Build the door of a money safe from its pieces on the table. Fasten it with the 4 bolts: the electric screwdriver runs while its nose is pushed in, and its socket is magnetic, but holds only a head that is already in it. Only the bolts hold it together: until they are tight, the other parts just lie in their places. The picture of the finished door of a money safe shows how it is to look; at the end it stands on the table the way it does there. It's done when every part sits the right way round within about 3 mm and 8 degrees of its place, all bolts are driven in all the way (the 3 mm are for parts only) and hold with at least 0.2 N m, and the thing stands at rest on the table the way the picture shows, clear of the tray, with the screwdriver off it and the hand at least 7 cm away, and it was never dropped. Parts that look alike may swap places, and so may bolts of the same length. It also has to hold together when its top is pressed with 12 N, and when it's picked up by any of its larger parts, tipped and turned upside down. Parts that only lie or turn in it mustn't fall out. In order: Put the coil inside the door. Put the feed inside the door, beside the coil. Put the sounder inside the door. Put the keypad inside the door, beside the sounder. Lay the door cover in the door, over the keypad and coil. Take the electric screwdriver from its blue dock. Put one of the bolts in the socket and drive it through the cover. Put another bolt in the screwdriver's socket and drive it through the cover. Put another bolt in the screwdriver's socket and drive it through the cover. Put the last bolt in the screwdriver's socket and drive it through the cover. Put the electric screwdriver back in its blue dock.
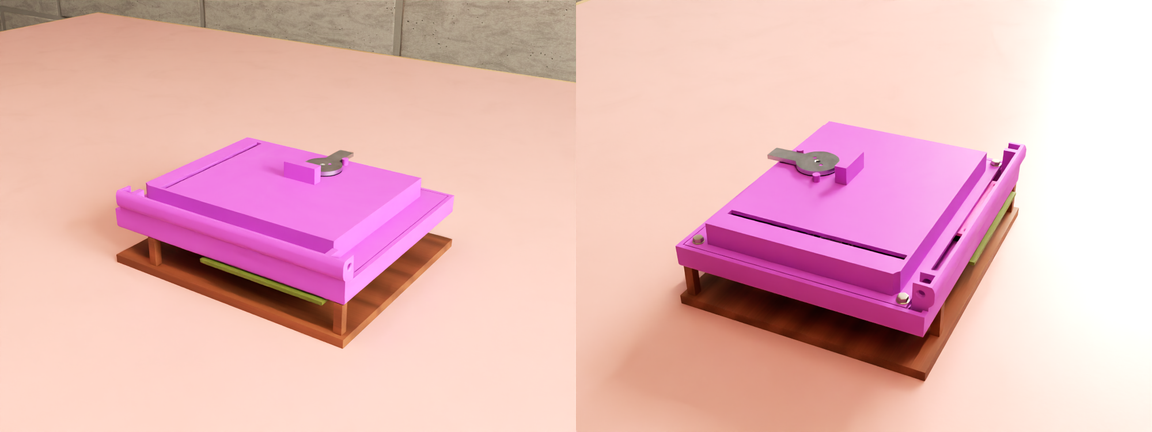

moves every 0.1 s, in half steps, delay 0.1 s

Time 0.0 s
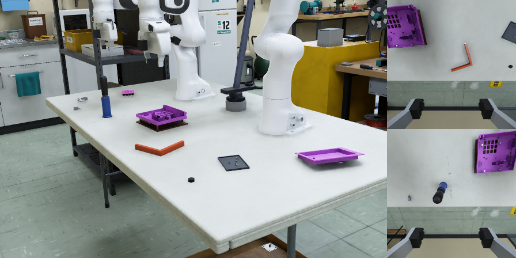C518 R398565731500600500551500414080e479480812 L459568636500600500551500414080e569480665

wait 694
R491506506
R482516515
R466530529499494502500
R453540539499486502500
R441552551497476505500
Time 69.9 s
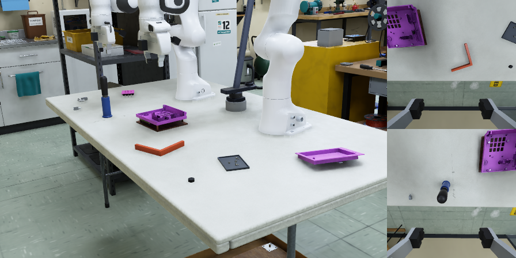C518 R393569735499600499554500416080e478480812 L459568636500600500551500414080e569480665

R435560556494464506472
R430564561493456507500
R430566561492452509500
R430564561489450510500
R431562559489448507500
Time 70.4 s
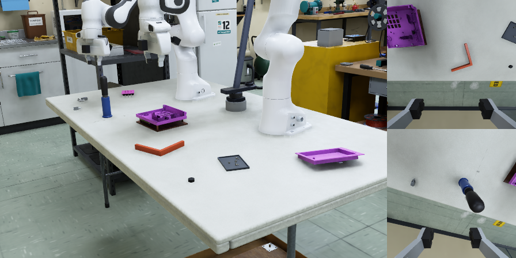C518 R375585750495600493581500441052e469481809 L459568636500600500551500414080e569480665

R430562561487446506500
R432562562487444506500
R433564564487444506500
R433562560486446503500
R433566560487448502500
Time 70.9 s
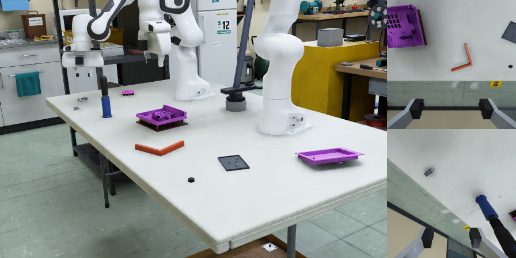C518 R357602766498598479599500490052e454487806 L459568636500600500551500414080e569480665

R435568556488450500500
R446578549488454500500
R458588538489460498500
R472588523492468498500
R486576512494478499500
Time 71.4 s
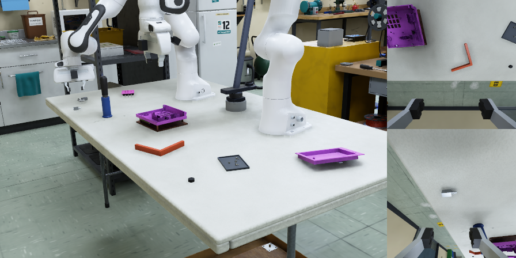C518 R343623779511595471594499533052e432500806 L459568636500600500551500414080e570480665

R495550501496490500500
R497530501499498502500
R498514499
R500508500
R501504498
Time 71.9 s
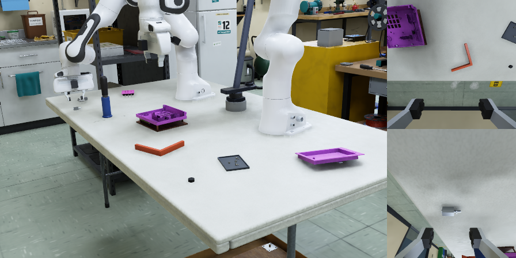C518 R342633780513595470592500540052e424508807 L459568636500600500551500414080e569480665

hold
hold
hold
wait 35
R502510497
R503524490
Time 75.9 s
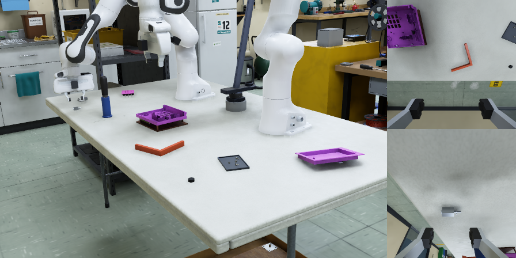C518 R342633779512595470592500540052e424508807 L459568636500600500551500414080e569480665

R508534486
R507532488
R505526491
R502522492
R501514494
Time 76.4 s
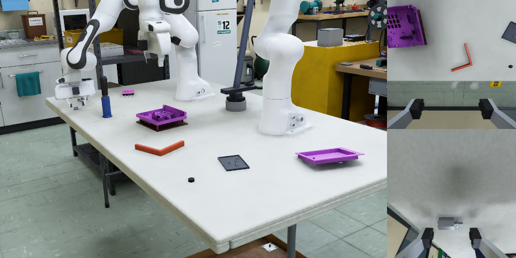C518 R343641777513595470592500540052e421511806 L459568636500600500551500414080e569480665

R502508497
R501504498
R500504500
hold
R500502500
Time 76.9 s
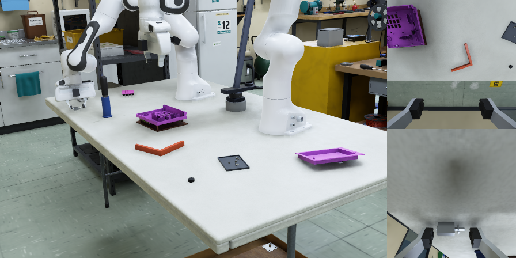C518 R343643776513595470592500540052e420513805 L459568636500600500551500414080e569480665

R500500500500500500460
R500500500500500500460
R500500500500500500460
hold
R500500500500500500490
R500500500500500500490
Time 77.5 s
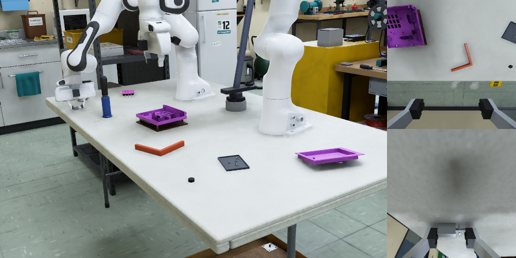C518 R343643776512595470592500540038e420513805 L459568636500600500551500414080e569480665

R500500500500500500490
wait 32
R500496500 L499500502499502502460
R498486503 L495504509496510507460
R495468509501500498500 L487510518493522515460
R494446510501502494500 L481518528490538524460
R496428502503504490500 L476522535489550533466
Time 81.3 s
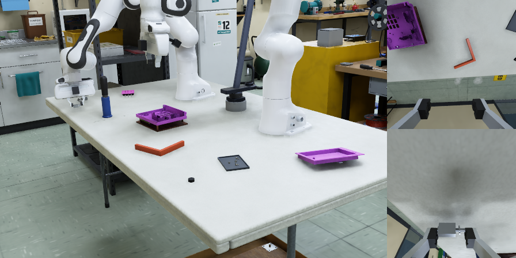C518 R343638777513595471592499539038e421511806 L457570638492600497541501409053e571480665

R511420474507506485500 L473524540491558541500
R529426445508506479500 L473522540494560545500
R535446435508504479500 L480518532497552540500
R531464446507504481500 L485514524501540533500
R527474451506506483500 L487512518504534528500
